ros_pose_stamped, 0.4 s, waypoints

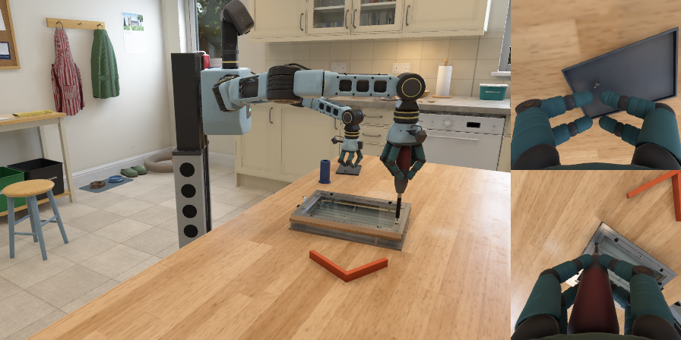R 542 -520 189, 2 -1 -100, -99 -15 -2, 7, tips 19 -12 129, 19 12 129, -19 12 129, -19 -12 129. L 542 105 20, 1 0 -100, 61 79 0, 8, tips 19 12 109, 19 -12 109, -19 -12 109, -19 12 109. Base. Camera 198 -1501 485, -4 96 -28, 100 3 -1
right_pose: {position: {x: 0.5420, y: -0.5196, z: 0.1888}, orientation: {x: -0.758, y: 0.652, z: -0.008, w: 0.003}}
right_gripper: {position: 0.0072}
right_thumb: {thumb_x: 0.0189, thumb_y: -0.0118, thumb_z: 0.1292}
right_index: {index_x: 0.0186, index_y: 0.0116, index_z: 0.1292}
right_middle: {middle_x: -0.0186, middle_y: 0.0117, middle_z: 0.1289}
right_ring: {ring_x: -0.0186, ring_y: -0.0121, ring_z: 0.1291}
left_pose: {position: {x: 0.5421, y: 0.1050, z: 0.0203}, orientation: {x: 0.321, y: 0.947, z: 0.000, w: 0.003}}
left_gripper: {position: 0.0076}
left_thumb: {thumb_x: 0.0186, thumb_y: 0.0122, thumb_z: 0.1093}
left_index: {index_x: 0.0186, index_y: -0.0116, index_z: 0.1091}
left_middle: {middle_x: -0.0186, middle_y: -0.0117, middle_z: 0.1088}
left_ring: {ring_x: -0.0186, ring_y: 0.0118, ring_z: 0.1091}
base: {forward: 0.0000, left: 0.0000, turn_left: 0.000}

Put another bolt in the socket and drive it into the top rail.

right_pose: {position: {x: 0.5411, y: -0.5240, z: 0.1796}, orientation: {x: -0.758, y: 0.652, z: -0.009, w: 0.003}}
right_gripper: {position: 0.0000}
right_thumb: {thumb_x: 0.0170, thumb_y: -0.0018, thumb_z: 0.1252}
right_index: {index_x: 0.0206, index_y: -0.0072, index_z: 0.1192}
right_middle: {middle_x: -0.0166, middle_y: -0.0062, middle_z: 0.1199}
right_ring: {ring_x: -0.0166, ring_y: 0.0068, ring_z: 0.1191}
left_pose: {position: {x: 0.5419, y: 0.1051, z: 0.0204}, orientation: {x: 0.321, y: 0.947, z: 0.000, w: 0.003}}
left_gripper: {position: 0.0078}
left_thumb: {thumb_x: 0.0186, thumb_y: 0.0116, thumb_z: 0.1095}
left_index: {index_x: 0.0186, index_y: -0.0117, index_z: 0.1092}
left_middle: {middle_x: -0.0186, middle_y: -0.0124, middle_z: 0.1091}
left_ring: {ring_x: -0.0186, ring_y: 0.0120, ring_z: 0.1092}
